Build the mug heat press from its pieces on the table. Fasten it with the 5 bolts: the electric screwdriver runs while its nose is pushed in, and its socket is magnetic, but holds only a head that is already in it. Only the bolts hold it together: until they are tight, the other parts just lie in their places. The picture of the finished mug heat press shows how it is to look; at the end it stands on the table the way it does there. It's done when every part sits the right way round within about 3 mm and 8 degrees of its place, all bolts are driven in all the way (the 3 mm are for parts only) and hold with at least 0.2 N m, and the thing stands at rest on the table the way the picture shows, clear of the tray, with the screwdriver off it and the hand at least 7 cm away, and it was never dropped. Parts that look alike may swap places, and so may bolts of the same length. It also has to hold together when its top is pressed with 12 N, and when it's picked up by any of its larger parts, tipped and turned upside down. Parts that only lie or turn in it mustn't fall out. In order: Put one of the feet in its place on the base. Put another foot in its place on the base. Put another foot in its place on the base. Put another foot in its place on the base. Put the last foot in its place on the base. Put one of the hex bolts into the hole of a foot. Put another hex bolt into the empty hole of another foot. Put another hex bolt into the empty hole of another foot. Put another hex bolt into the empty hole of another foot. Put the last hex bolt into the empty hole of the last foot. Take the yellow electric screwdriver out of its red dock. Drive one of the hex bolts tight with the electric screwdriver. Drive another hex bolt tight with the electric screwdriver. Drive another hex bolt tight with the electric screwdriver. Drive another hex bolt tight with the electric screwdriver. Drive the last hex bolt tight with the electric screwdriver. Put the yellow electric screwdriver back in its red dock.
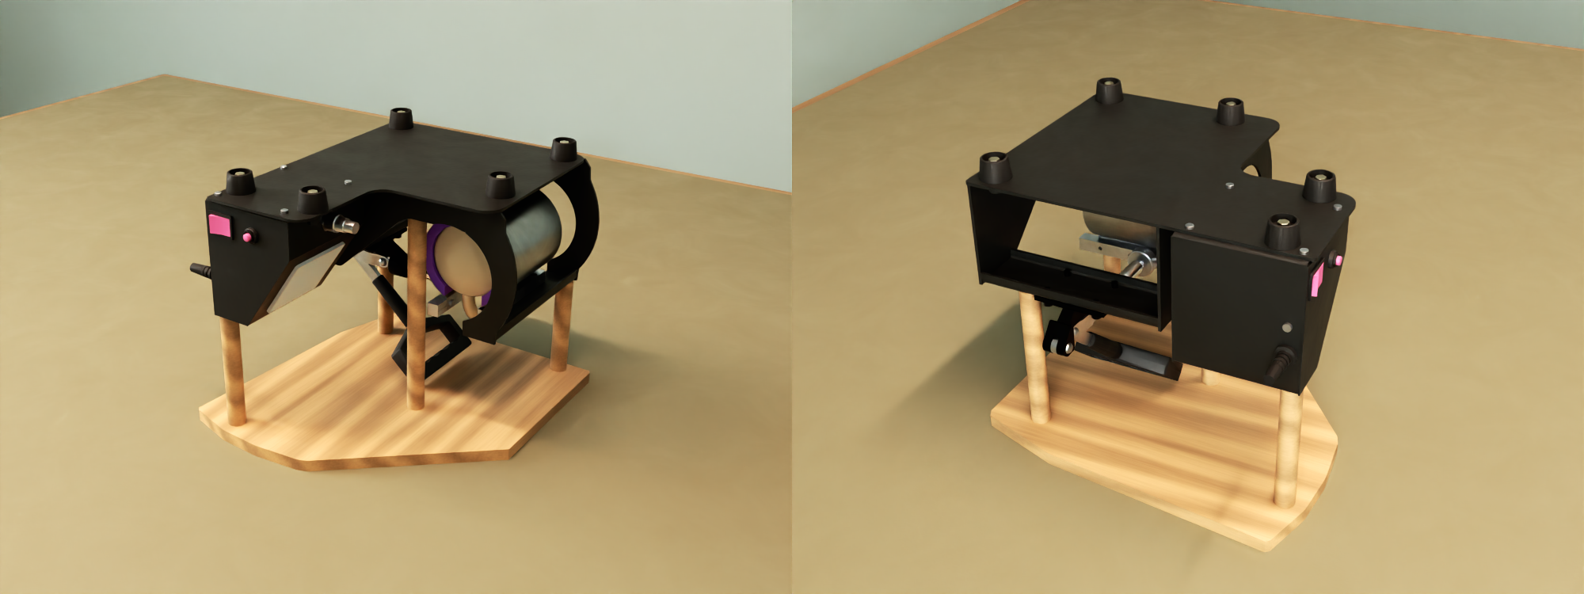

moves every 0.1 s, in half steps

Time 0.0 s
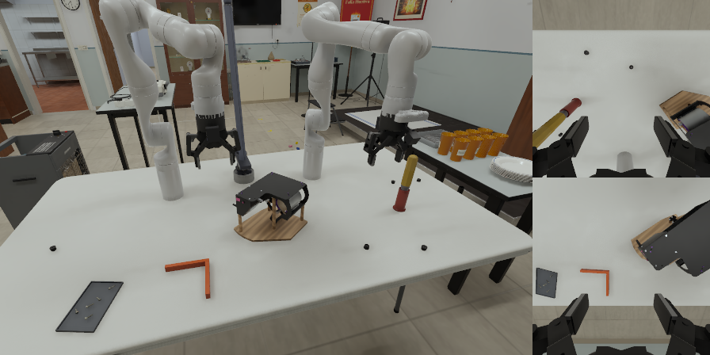C529 R459588429500600500597500526085e396493474 L584593440500600500403500474085e539499503

hold
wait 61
L500502500500504500500
L503504499498510499500
L507506498497518501500
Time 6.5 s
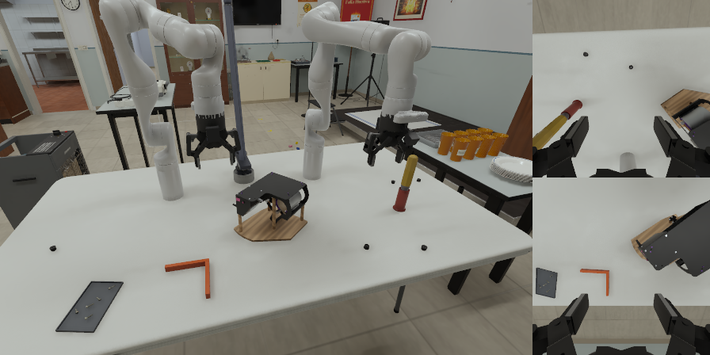C529 R459588429500600500597500526085e396493474 L584594440500600499402500479085e539499503

L510510497496526501500
L510514495496534501500
L511516493494538500500
L513516494494538500500
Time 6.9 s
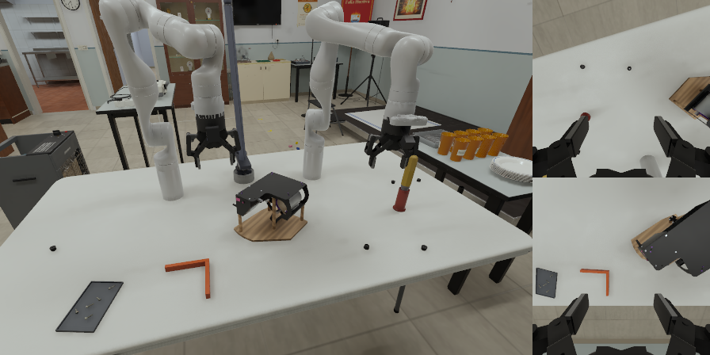C529 R459588429500600500597500526085e396493474 L587597439499600495400499504085e542498504

L515518495494538500500
L515518495494538500500
L517520495494538500500
L515520493494538498500
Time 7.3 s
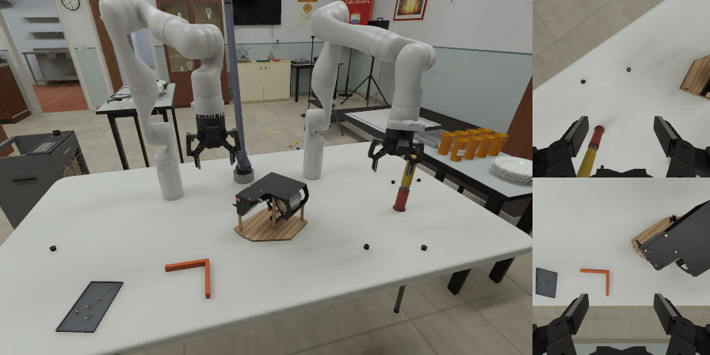C529 R459588429500600500597500526085e396493474 L590601438497600492405500532085e546498504

L517520494492538497500
L515520493492538497500
L515520495492538497500
L513522494492538497500
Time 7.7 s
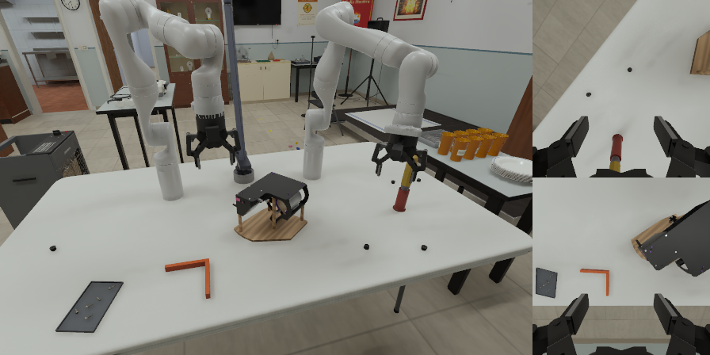C529 R459588429500600500597500526085e396493474 L593605437496599488418504557085e550498504

L515522493492538497500
L515520493493538495460
L515520495493538495460
L517520494491536495460
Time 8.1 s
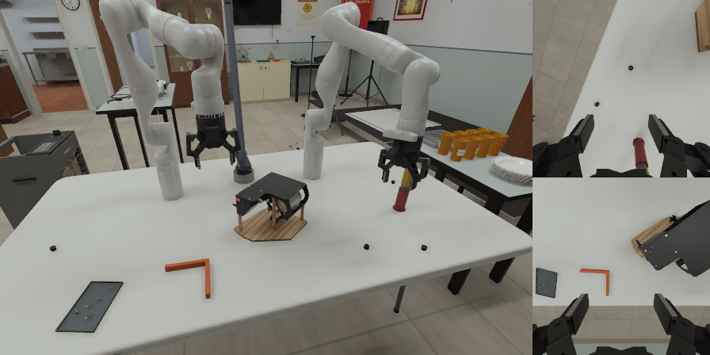C529 R459588429500600500597500526085e396493474 L596610435495599484438509578063e554498503

L517520494491536495460
L514520492493538495478
L515520495493538495500
L514520492491538495500
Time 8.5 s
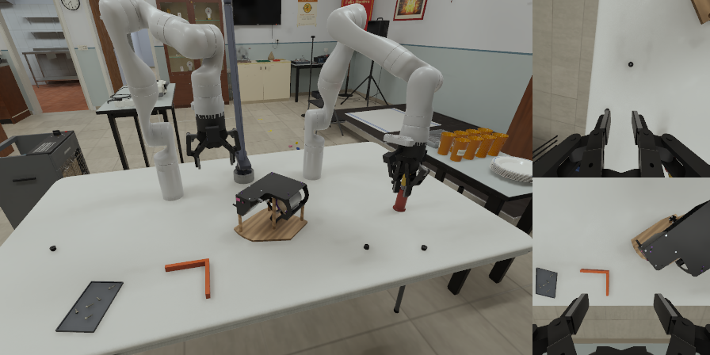C529 R459588429500600500597500526085e396493474 L600614434494598481462516591030e559499502

L515520493492536493500
L514520492492536493500
L515520495492538493500
L517520494490538492500
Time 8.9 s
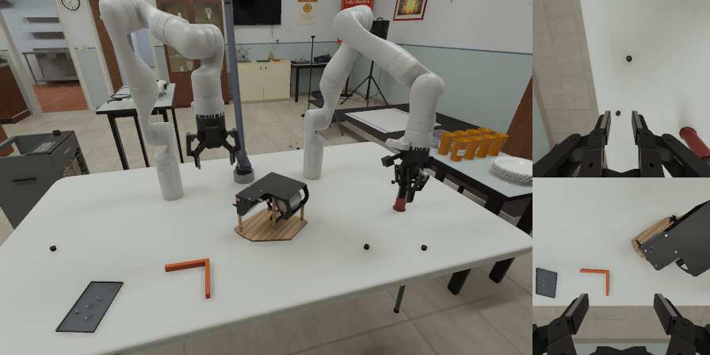C529 R459588429500600500597500526085e396493474 L603618432493597477489522597030e564500502

L515520493490536492500
L515518493490536492500
L515518493492538493500
L515522493493536491500
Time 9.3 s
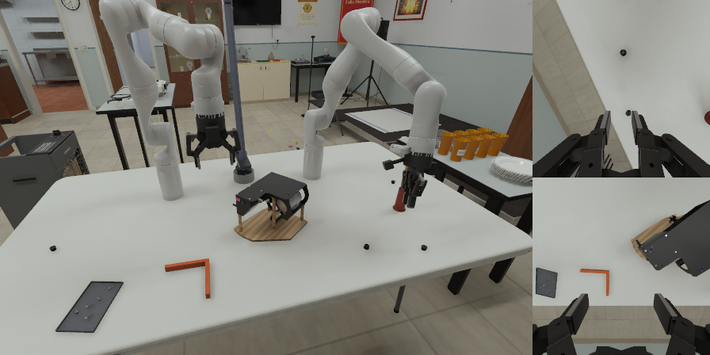C529 R459588429500600500597500526085e396493474 L606623431492596473518528594030e570501502

L516522491491536490500
L515522495491536490500
L515522495491536490500
L513520494491536490500
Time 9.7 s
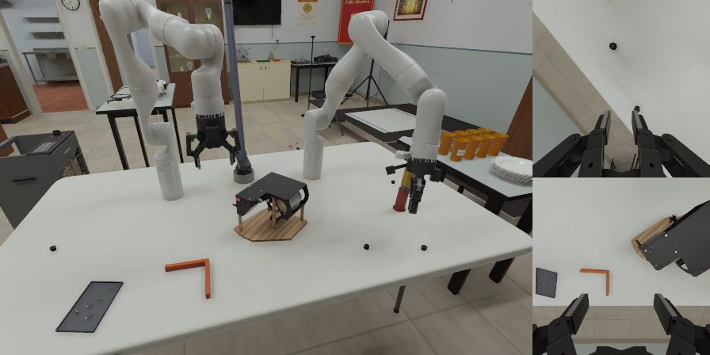C529 R459588429500600500597500526085e396493474 L609627429491595470544531584030e576503502

L515522495491536490500
L517520495489536490500
L517520495489536490500
L517518494490536488500
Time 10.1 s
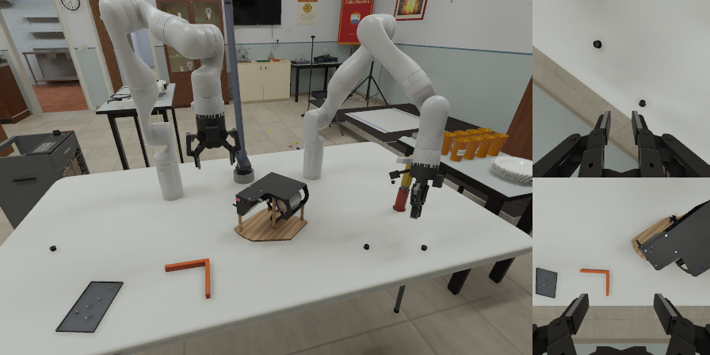C529 R459588429500600500597500526085e396493474 L613632428490593466567532567030e584505503

L515520493491536488500
L513520494491536488500
L515520493490536488500
L515520495490534488500
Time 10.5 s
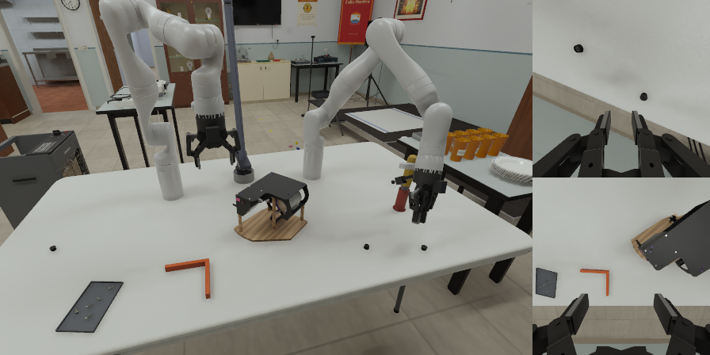C529 R459588429500600500597500526085e396493474 L616636426489592463585529544030e592508504

L515520493488534487500
L513522494490534488500
L515522495490534486500
L515520493488536485500
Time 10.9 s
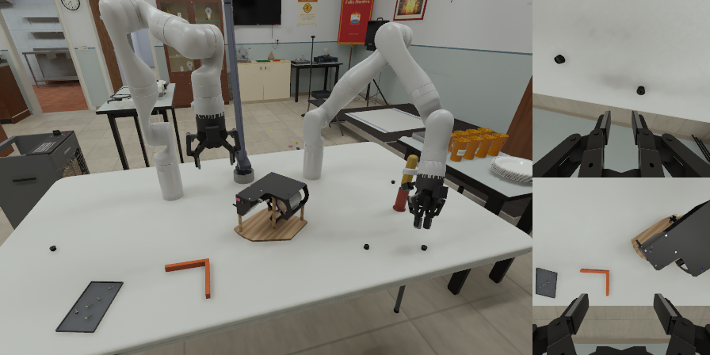C529 R459588429500600500597500526085e396493474 L619640425488590459596522519030e600511506

L515522493488534485500
L514522492488534485500
L511520493490534486500
L517522495490534486500
